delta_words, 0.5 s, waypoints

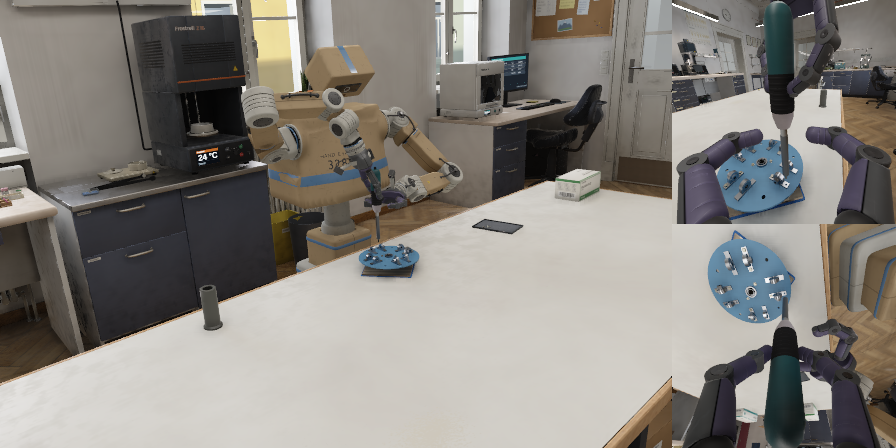R 92 429 1602, 35 93 13, -33 -1 94, 24, tips 0 -19 145, 0 21 146. L 105 478 1630, -43 0 -90, -90 0 43, 44, tips 0 31 130, 0 -30 130. Base. Camera 643, -2 31 95, 100 7 0

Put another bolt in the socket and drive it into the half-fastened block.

R right 1 down 13 tipaway 0 close 15t500527487i500460477 L near 2 tipaway 0t500500500i500500500 B500500500
